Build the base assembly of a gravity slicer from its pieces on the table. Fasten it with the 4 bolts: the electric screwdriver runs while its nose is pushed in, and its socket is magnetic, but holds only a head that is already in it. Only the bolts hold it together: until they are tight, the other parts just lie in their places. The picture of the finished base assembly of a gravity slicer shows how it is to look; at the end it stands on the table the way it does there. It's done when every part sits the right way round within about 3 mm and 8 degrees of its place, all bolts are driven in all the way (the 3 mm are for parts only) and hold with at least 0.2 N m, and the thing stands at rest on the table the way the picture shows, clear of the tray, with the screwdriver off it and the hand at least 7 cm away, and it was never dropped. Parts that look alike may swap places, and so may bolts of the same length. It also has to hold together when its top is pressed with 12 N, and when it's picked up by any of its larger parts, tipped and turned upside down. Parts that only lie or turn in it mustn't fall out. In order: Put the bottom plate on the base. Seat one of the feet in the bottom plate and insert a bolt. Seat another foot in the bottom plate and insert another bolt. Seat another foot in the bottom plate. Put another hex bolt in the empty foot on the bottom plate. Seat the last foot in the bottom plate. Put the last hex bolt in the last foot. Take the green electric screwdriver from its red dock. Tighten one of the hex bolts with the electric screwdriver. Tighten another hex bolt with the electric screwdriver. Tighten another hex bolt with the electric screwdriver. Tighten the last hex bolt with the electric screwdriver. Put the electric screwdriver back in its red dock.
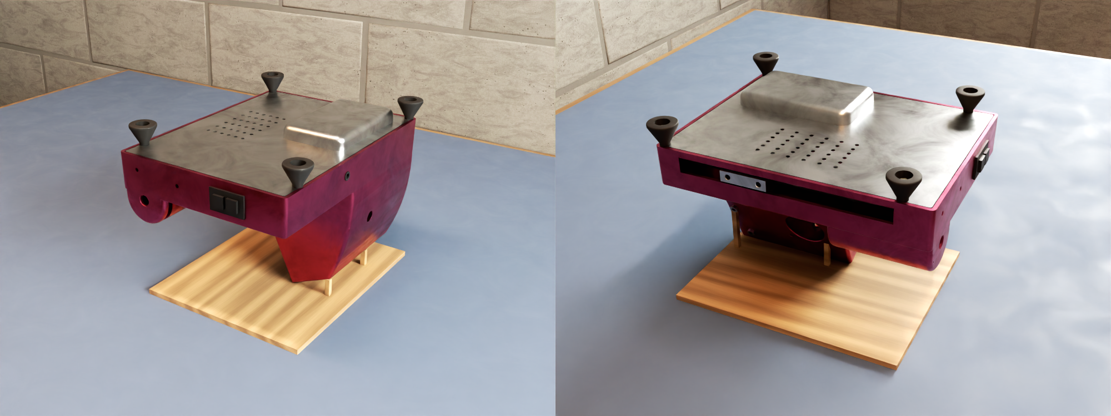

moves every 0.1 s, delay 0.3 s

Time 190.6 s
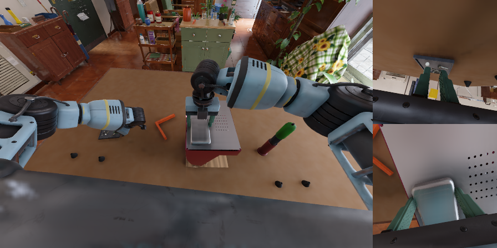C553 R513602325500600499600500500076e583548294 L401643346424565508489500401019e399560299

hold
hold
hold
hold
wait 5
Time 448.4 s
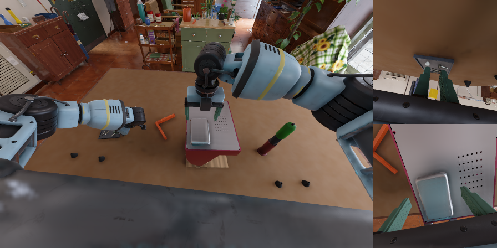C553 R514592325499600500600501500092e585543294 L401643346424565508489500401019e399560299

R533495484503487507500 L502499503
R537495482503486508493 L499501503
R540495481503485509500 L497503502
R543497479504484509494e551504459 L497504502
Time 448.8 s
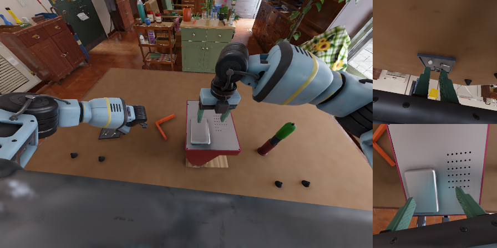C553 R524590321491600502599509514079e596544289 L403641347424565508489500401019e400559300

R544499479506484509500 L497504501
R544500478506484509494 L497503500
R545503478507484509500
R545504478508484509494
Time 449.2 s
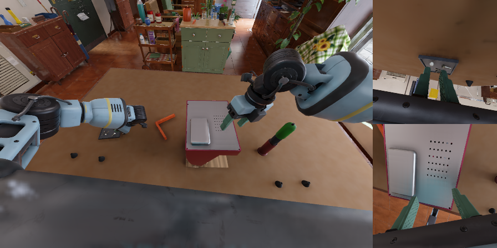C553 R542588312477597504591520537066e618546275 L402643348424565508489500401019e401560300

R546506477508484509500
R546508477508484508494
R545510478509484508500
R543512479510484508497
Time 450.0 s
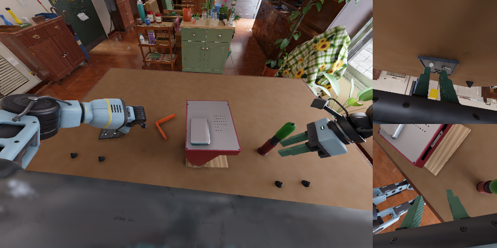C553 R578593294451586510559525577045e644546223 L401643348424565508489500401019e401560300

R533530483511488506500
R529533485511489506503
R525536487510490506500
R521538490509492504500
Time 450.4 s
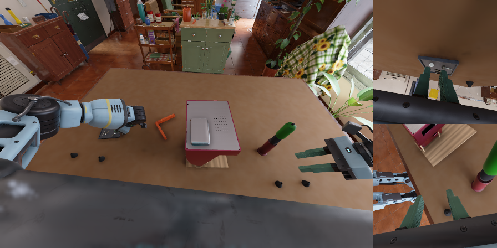C553 R596604285437577513538516591045e645540206 L401643348424565508489500401019e401560300

R515539492507493503496
R510538494506495503500
R506535496504497502500
R503532498502498500500
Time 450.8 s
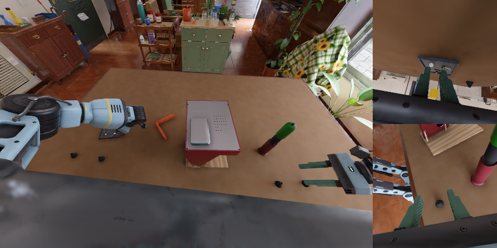C553 R605618281430570515526506596048e645541206 L401643348424565508489500401019e401560300

R499528500501499500500
R497524500
R496519500
R496514501
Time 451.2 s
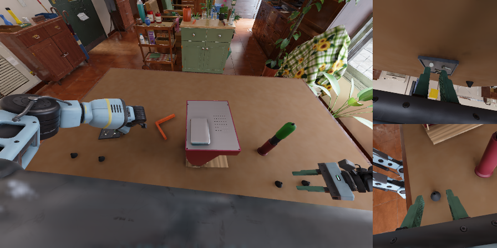C553 R608634279427566515520501598044e645547211 L401643348424565508489500401019e401560300

R495509501
R496505501
hold
R499501500
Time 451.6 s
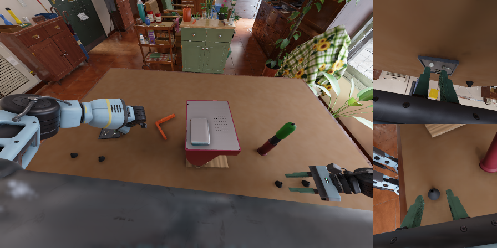C553 R607641279427566515521501598044e644551215 L401643348424565508489500401019e401560300

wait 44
R499501500
R497503499
R493506499e500500504
R491508499
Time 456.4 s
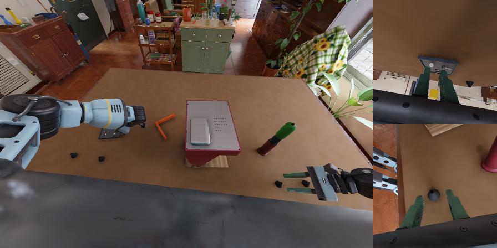C553 R606643279427566515521501598044e644552216 L401643348424565508489500401019e401560300

R491507500
R492507499
R494505500
R496504501500500500497
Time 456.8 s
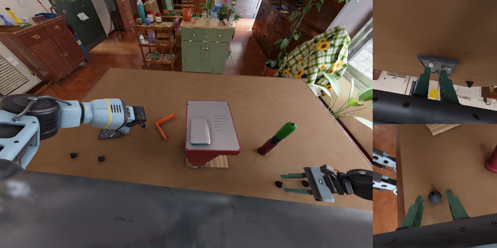C553 R603645279427566515521500598044e644553217 L401643348424565508489500401019e400560300

hold
R500501500500500500497
hold
R500500500500500500497
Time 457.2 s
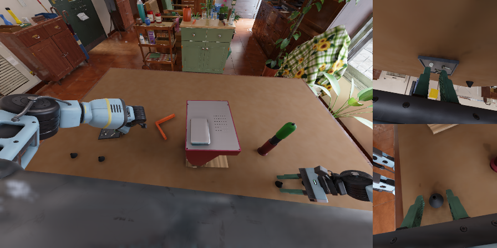C553 R601647279427566515521501598041e644554218 L401643348424565508489500401019e400560300

hold
R500500500500500500497
hold
R500500500500500500497
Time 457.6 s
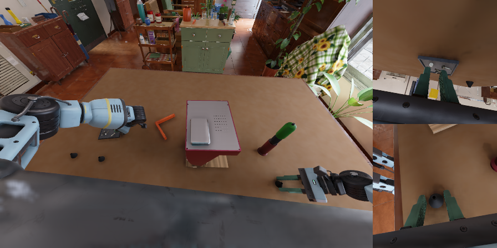C553 R601648279427566515521501598035e644554219 L401643348424565508489500401019e400560300

hold
R500500500500500500497
hold
R500500500500500500497
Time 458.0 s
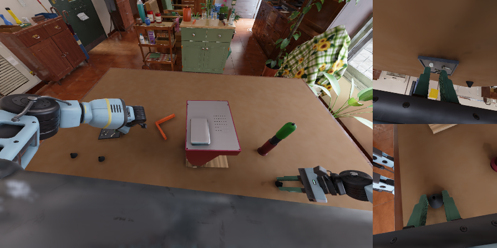C553 R601648279427566515521501598029e644554219 L401643348424565508489500401019e400560300

R500499500500500497500
R500498501499500493497
R499497500497500487500
R498497499496499482500
R499497500495500479500
R499498501495500478500
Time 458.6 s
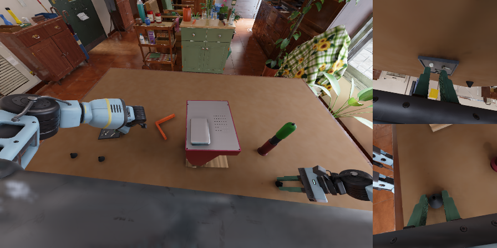C553 R601647279430570515521500598029e644553218 L401643348424565508489500401019e400560300

R500498501495500477500
R500499500495500476500
R501500500494500472500e498504520
R501501500494500469500
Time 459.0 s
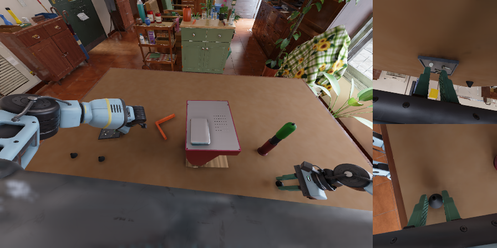C553 R600646279450586510520501598029e645550217 L401643348424565508489500401019e400560300

R501501501494500468500
R501502500493501468500
R502501501493501468500
R501502500493500468500e476520555
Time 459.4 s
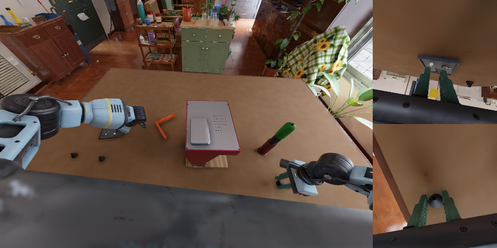C552 R600646279491600501520501598029e644552225 L401643349424565508489500401019e401560300

R501503499493500469500
R502502500494500473500
R501503499495500480500
R500502499497500487516
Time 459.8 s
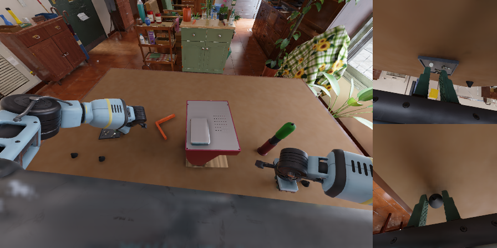C553 R600647279537593492521501598029e637561245 L401643349424565508489500401019e401560300

R500501499
hold
hold
hold
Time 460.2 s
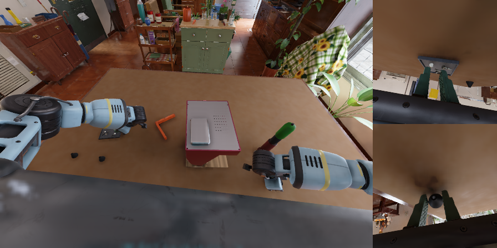C553 R601648280563576487521500598030e627568258 L401644349424565508489500401019e401561300

R500499500500500502500
R501498500501500507500e509490493
R501498499503500516500
R501499499505500523500
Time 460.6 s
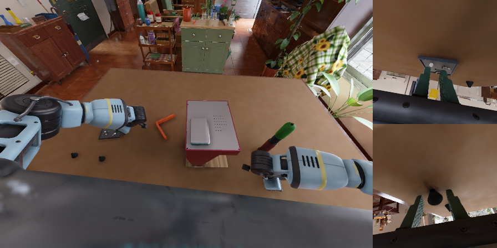C553 R601648279564576486521500598045e627569259 L401644349424565508489500401019e401561300

R502499499506500529500 L500499500
R501499500507500533504
R500498500507500535500
R500496500507500534497
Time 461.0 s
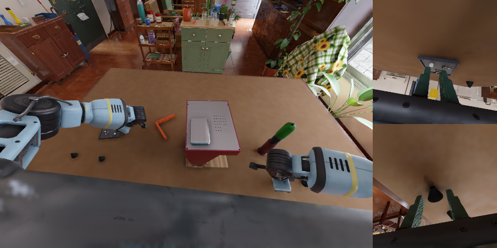C553 R601647279542590490521501598045e634562250 L401643348424565508489500401019e401560300

R500495500507500533500
R501495501507500529500
R501496502506501521500
R501498502503501513500
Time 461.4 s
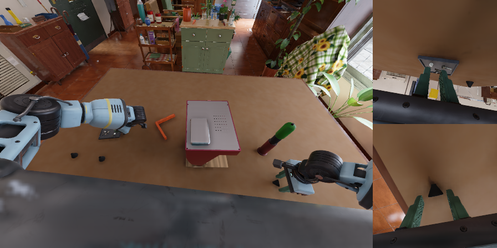C553 R601646279494600500520501598046e643553227 L401643349424565508489500401019e401560300

R500500500501500506500
R500500500
hold
hold
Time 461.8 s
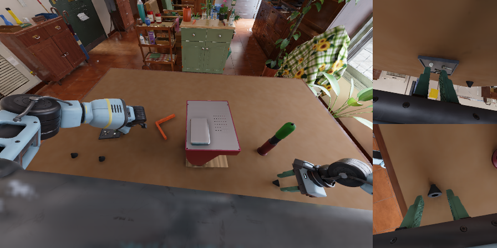C553 R601645279467594506521501598046e645549217 L401643348424565508489500401019e401560300

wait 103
L499501500500500501503
R499502500 L498502502
R498504500 L497503504500501500497
R497505501 L494505505500502500500
R497506501 L492507505500502500497
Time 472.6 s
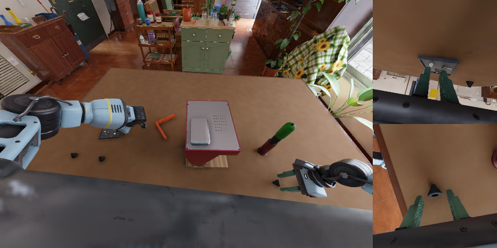C553 R601645279466594506520501598046e645549217 L401643349424564508489500401022e401561300

R497505500 L492508504
R499503500 L494506503
L496504501
L498502500
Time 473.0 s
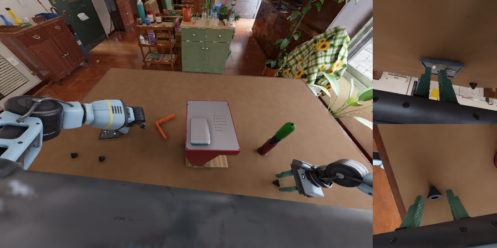C553 R601646279466594507521501598046e644550219 L399645350424564509488500401016e401562300

R499500500500499500497 L498501500500500500497
L499501500
R500500500500500500497 L500501500500500500497
hold
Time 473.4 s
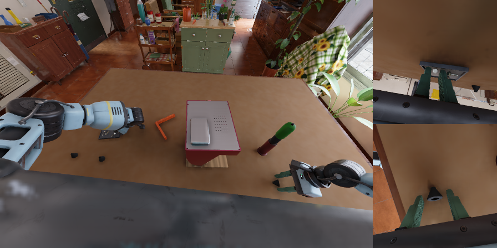C553 R600648279466594506520501598046e644551219 L397647351424564510487500401016e401563299

R500500500500500500497 L500501500500500500497
hold
R500500500500500500497
hold
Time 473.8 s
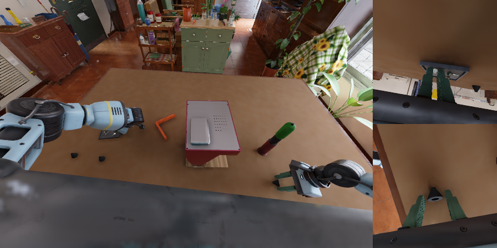C553 R600648279466594506520501598040e644551219 L396647351424564510487500401010e401563299

R500500500500500500497
hold
R500500501500500500497
hold
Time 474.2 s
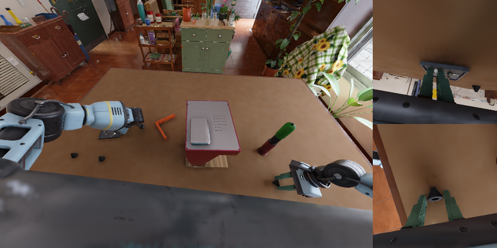C553 R600648279466594506520501598034e644551219 L396647351424564510487500401008e401563299

R500500500500500500497
hold
R500500500500500500497
hold
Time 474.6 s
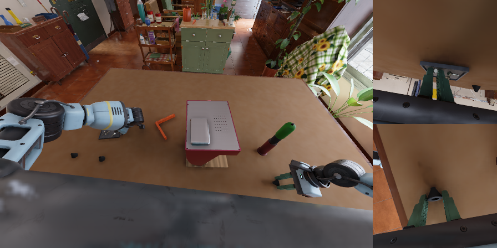C553 R600648279466594506520501598029e644551219 L396647351424564510487500401008e401563299

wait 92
R500498500 L500499499
R500495500 L501496499500500499500
R499489500500502501500 L503490500502499498500
R499484500499503501500 L506486501504499496500
R499476501497505501500 L512482501506498493500
R498468503496508502500 L518479500508497491500e488483498
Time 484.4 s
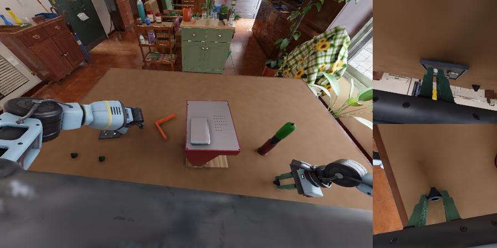C553 R600646279466594506520501598028e644550219 L397646351424565510487500401008e401562299

R496463505495511503500 L527477501510496489500
R494460507493514503500 L534477501511495487500
R492457511491518504500 L540476501511494486500
R490456515490520505500 L543476500510494486500
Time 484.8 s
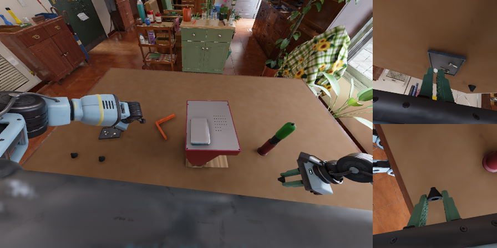C553 R599634280465593506530505595028e645547215 L403638351431571515491512401008e396556298

R488457519489522505500 L547476500510494486500e505490504
R485459522488523505500 L549475501509494486500
R484462524487524505500 L551475501508494486500
R484467525487524505500e498497528 L550476500508494487500
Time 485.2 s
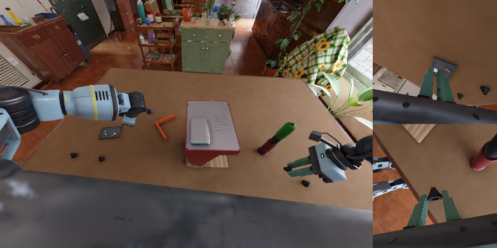C553 R596616285460592504553520582028e645545214 L421627351446581522504529404008e394552298

R483471527486523505500 L549476499507494487500e515493508
R482472529486523504500 L549476499507494487500
R481475529486523504500 L550475501506493486500
R481479528485523504500 L550479500505494486500
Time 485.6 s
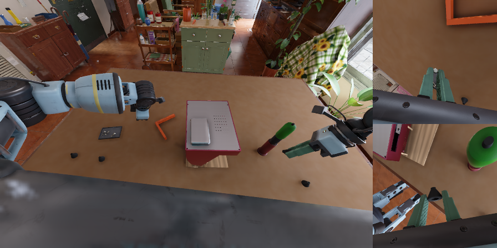C553 R589600295455589501576537554028e644544223 L442617351460587529519538410008e398548300

R480480529485523504500 L551477501505494486500e521495509
R480482529485523504500 L550478500505494487500
R480484530485523503500 L551477499505493486500
R480486531484522503500 L551477499504493486500
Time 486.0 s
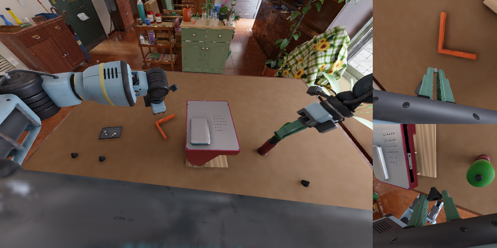C553 R581590308450586498585550515028e642542238 L464607352476591534536541416008e405547304

R479489531484522503500 L552477499503494486500e528495507
R479492530484522503500 L552477500503494486500
R480493530483522503500 L554476500503494485500
R480494531483521503500 L554478499502493485500
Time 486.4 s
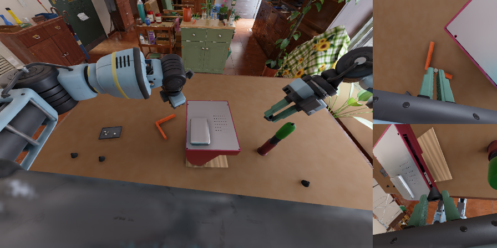C553 R572583321445583495581552475028e636540252 L486596351491592538552537423008e416545308

R480497531483521502500 L552479500502493485500e530497502
R480499530482521502500 L551480500502494485500
R480502530481521502500 L547481501501494485500
R480505529481521502500 L544484501500494486500
